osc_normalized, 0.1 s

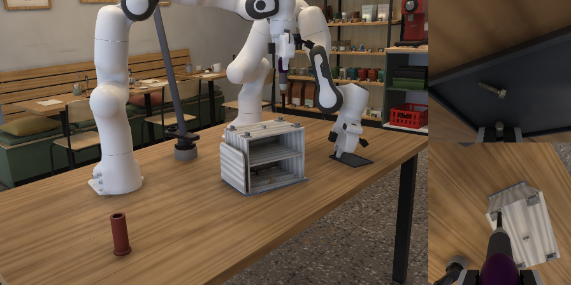R 431 129 1159, 0 1 -100, 75 -66 0, 36. L 514 372 778, -19 -22 -96, 75 -66 0, 6. Camera 1325 -1063 1343, -70 65 -30, 69 72 -6

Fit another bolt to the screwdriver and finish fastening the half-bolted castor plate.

[0.000, 0.000, 0.000, 0.000, 0.000, 0.000, 0.33, -0.004, 0.004, -0.003, 0.064, -0.066, 0.003, 0.80]
